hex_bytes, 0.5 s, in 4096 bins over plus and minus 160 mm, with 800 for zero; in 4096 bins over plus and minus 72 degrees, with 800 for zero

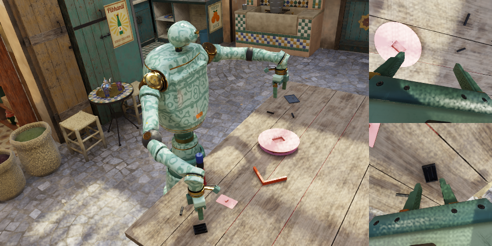R -55 1062 931, 1 100 -2, 19 -3 -98, 41. L 471 906 1670, 0 100 0, 64 0 77, 110. Base. Camera 1173, -6 54 84, 99 11 0

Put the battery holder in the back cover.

7FC7FF9737FA807800A1B80B80297A800800800000800800800
